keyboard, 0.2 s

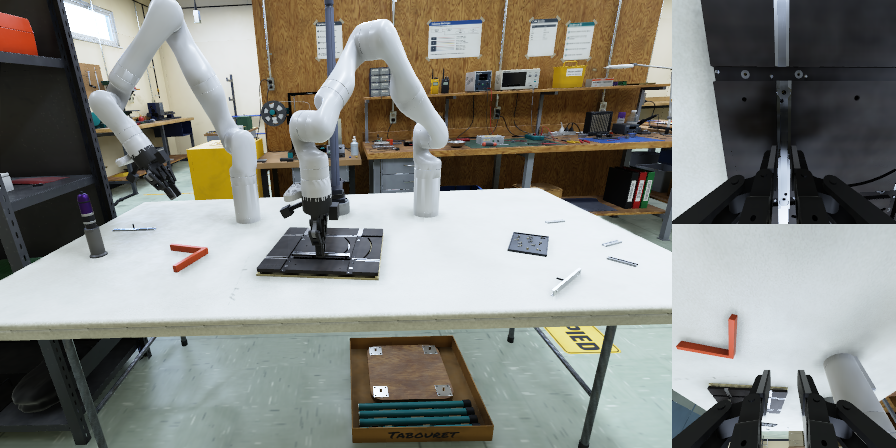R -537 268 1157, 47 88 -1, 3 0 100, 30. L -57 375 901, 1 100 6, 16 -6 98, 13. Camera 430, -1 33 94, 100 4 0

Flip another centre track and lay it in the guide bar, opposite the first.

R> a39 f16 w19 j7 L> x5
